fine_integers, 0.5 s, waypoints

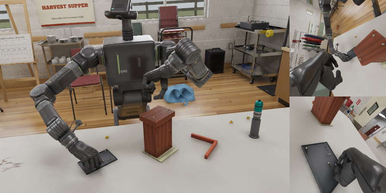R 540 -219 2, 6 10 -99, 48 87 12, 3, tips 18 34 107, 18 60 108, 6 43 74, -10 40 66, -22 39 59. L 561 39 301, 39 -33 -86, 65 76 -1, 3, tips 18 -34 106, 18 -60 108, 6 -44 74, -10 -40 66, -22 -39 60. Base. Camera 1331 -71 654, -91 10 -40, 13 99 -5
53971,-21903,240,7681,30072,1806,288,1789,3383,10659,1825,6028,10763,613,4315,7396,-968,4006,6576,-2153,3854,5915,56092,3911,30115,9021,24715,-2541,264,1758,-3418,10618,1808,-5979,10799,641,-4385,7413,-985,-4022,6572,-2168,-3939,5961,0,0,0

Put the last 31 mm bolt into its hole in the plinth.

54007,-21817,-298,7684,30063,1814,358,1677,3298,10684,1824,6006,10749,598,4320,7434,-968,4008,6589,-2141,3853,5919,56100,3894,30112,9020,24714,-2542,213,1753,-3425,10617,1805,-5910,10774,642,-4351,7396,-984,-4021,6555,-2159,-3940,5968,16,54,-7
